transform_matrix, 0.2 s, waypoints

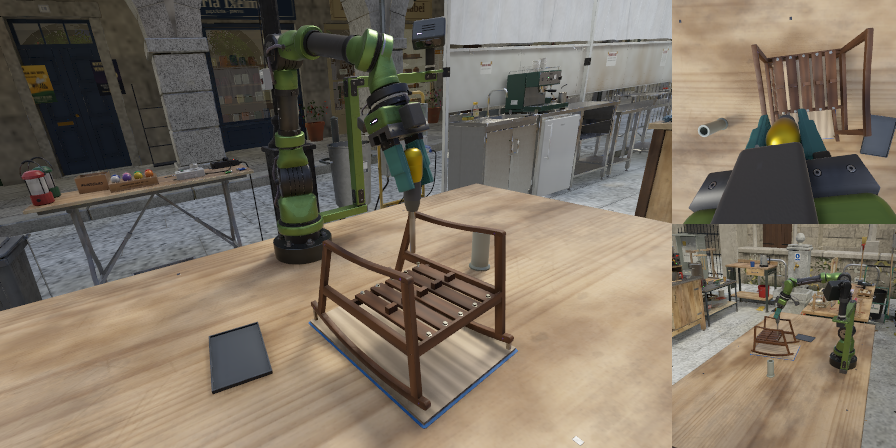R 434 51 275, 36 7 -93, 19 -98 0, 39. Camera 871 -317 416, -84 41 -35, 47 88 -9
matrix: 0.913 0.188 0.363 0.434 0.174 -0.982 0.072 0.051 0.370 -0.003 -0.929 0.275; gripper: 0.039

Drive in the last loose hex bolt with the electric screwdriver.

matrix: 0.913 0.188 0.363 0.434 0.174 -0.982 0.072 0.061 0.370 -0.003 -0.929 0.279; gripper: 0.029
